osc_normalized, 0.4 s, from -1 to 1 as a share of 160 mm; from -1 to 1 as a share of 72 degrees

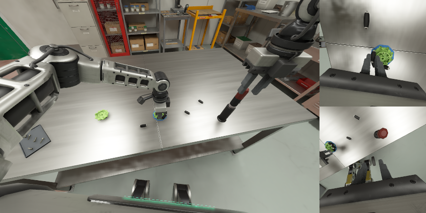R 405 -259 269, 0 0 -100, 0 -100 0, 34. L 440 36 43, -3 1 -100, 99 15 -3, 13. Base. Head 5 50. Camera 117 7 501, 64 6 -77, 9 -100 0

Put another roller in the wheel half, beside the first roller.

[0.000, 0.000, 0.000, 0.000, 0.000, 0.000, 0.37, -0.001, -0.010, -0.026, 0.000, 0.000, 0.000, 0.85, 0.000, 0.000, 0.000, 0.000, 0.000]
